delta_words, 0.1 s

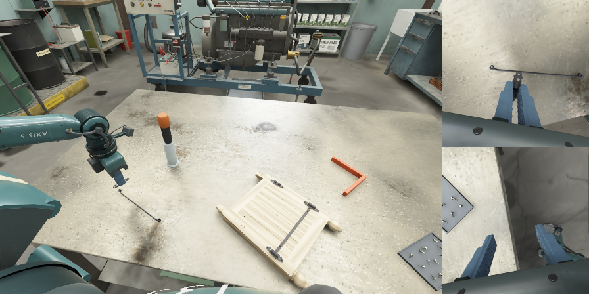R 453 477 58, 14 99 -2, -12 0 -99, 60. L -311 485 403, 0 100 0, 74 1 -67, 9. Base. Head 25 41. Camera 584, 0 66 75, 100 0 0

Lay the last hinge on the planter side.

R right 0 L right 48 down 1 near 13 cw 14 tipright 1 close 1 B500500500
